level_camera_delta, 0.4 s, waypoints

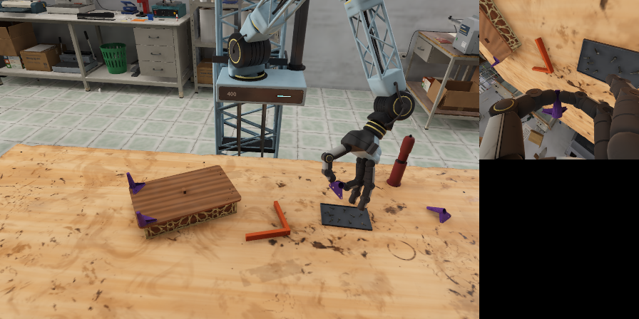R 285 574 733, -57 73 -37, 82 55 -17, 3, tips 0 -17 158, 30 94 176, 0 10 161, -30 95 176. Camera 702, 1 56 83, 100 -2 0

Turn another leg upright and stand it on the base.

R482495448526463536497t500508495i500501500m500488493r500501500
